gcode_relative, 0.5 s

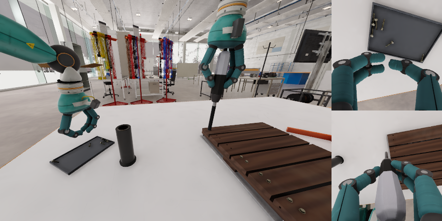R 506 -179 223, 3 1 -100, 0 -100 -1, 18, tips 0 -18 144, 12 16 146, -12 18 146. L 555 255 47, 4 5 -100, -95 30 -2, 6, tips 0 12 129, 12 -11 131, -12 -11 130. Base. Head -4 20. Camera 197 -7 255, 94 -7 -34, -8 -100 0

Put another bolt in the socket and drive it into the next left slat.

T1 G91 G1 X0.0 Y0.0 Z0.0 A0.0 B0.0 C0.0 S3.4
T2 G91 G1 X-2.4 Y-6.5 Z-23.1 A0.0 B0.0 C0.0 S5.5
